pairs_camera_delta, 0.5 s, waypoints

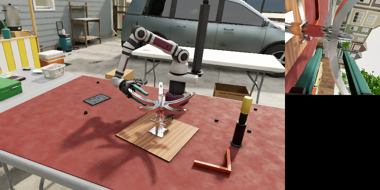R 11 18 969, 63 40 -67, 12 -90 -42, 42. Camera 557, 3 -92 -40

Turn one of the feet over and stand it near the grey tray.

position x=+1 y=-38 z=+10 rotation rx=+1.4 ry=+2.1 rz=-1.5 grip=-13
